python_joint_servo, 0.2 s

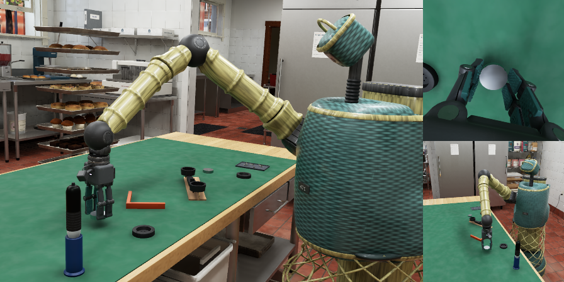R joints 130 16 27 90 -39 -53 6, 828 -152 47, 0 0 -100, 46 -89 0, 47. Torso joints 451. Base. Camera 975 1100 523, -37 -91 -20, -93 36 5
arm.servo_j([2.275, 0.282, 0.471, 1.566, -0.685, -0.930, 0.096])
arm.gripper.move(0.047)
torso.move(0.451)
base.move(0.000, 0.000, 0.000)

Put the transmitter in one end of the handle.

arm.servo_j([2.324, 0.287, 0.427, 1.617, -0.654, -0.906, 0.209])
arm.gripper.move(0.037)
